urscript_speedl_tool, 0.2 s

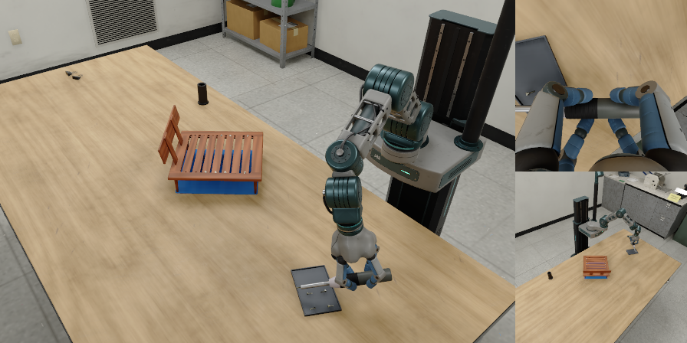R 253 905 754, 25 96 -10, 65 -24 -72, 42, tips 0 -31 156, 32 0 156, 0 30 156, -30 0 156. Base. Camera 1746, 0 61 79, 100 0 0

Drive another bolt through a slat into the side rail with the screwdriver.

speedl(in_tool([-0.127, -0.105, -0.048, 0.01, -0.37, 0.96]), a=5)
rq_move(212)
set_thumb([0.000, 0.000, 0.000])
set_index([0.000, 0.000, 0.000])
set_middle([0.000, 0.000, 0.000])
set_ring([0.000, 0.000, 0.000])
set_base([0.000, 0.000, 0.00])
